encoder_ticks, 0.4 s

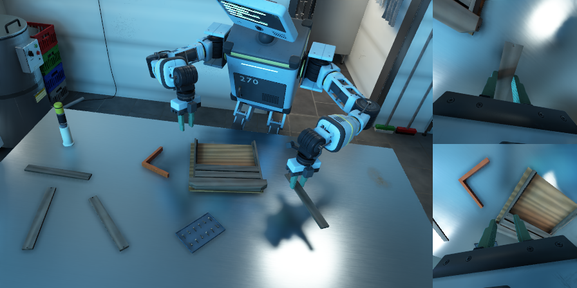R joints 116 31 -69 87 84 -103 -12, 581 -168 198, 6 7 -100, -91 41 -3, 36. L joints 114 44 -85 81 85 -90 76, 595 299 86, 0 0 -100, -63 77 0, 30. Torso joints 355. Base. Camera 1514 260 937, -74 -24 -63, -36 93 7
3369,2404,1260,3036,3004,878,1910,36,3346,2545,1081,2971,3015,1027,2916,30,355,0,0,2048

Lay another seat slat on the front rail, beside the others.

3438,2530,1263,3094,3068,858,2193,36,3344,2478,1078,3039,3009,1022,2700,15,356,0,0,2048
